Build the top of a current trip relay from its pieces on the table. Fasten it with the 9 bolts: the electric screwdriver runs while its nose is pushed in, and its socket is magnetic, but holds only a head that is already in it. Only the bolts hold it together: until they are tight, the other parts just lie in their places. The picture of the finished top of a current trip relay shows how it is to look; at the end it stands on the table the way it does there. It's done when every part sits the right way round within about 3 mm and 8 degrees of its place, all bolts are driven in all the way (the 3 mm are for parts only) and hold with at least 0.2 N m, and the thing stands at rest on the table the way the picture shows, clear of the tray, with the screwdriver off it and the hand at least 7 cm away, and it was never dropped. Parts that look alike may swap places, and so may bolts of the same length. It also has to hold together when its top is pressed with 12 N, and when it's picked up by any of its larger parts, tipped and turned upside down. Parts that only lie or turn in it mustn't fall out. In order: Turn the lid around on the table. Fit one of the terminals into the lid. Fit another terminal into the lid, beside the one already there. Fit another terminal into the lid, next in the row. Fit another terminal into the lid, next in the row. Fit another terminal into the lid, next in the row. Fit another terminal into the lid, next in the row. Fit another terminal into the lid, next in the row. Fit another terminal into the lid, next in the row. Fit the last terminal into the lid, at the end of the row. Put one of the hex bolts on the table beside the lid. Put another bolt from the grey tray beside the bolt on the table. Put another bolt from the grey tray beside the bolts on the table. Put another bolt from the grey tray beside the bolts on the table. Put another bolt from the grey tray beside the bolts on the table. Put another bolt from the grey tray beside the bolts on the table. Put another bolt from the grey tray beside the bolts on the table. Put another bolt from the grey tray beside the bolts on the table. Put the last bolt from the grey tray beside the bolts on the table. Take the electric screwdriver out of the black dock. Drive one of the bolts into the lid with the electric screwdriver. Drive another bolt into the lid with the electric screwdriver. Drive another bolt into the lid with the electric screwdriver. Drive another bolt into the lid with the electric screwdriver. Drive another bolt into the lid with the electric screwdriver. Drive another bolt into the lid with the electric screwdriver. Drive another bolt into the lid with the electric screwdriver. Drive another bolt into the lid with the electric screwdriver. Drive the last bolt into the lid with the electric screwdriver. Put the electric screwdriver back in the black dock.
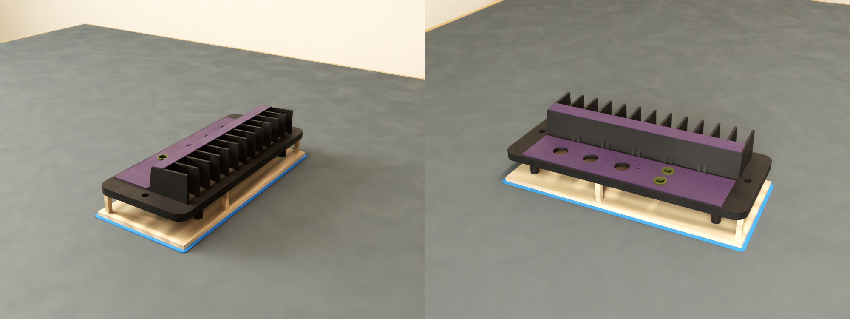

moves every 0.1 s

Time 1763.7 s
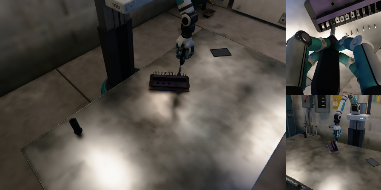C549 R561688492499600498479502598026t500478643i515495643m505517642r482515644l476489645e515551547

R510502537484488510500r523469471
R510505541482486512500
R509508542481485513500m485471475
R503512544481485513500i468510473l537516471
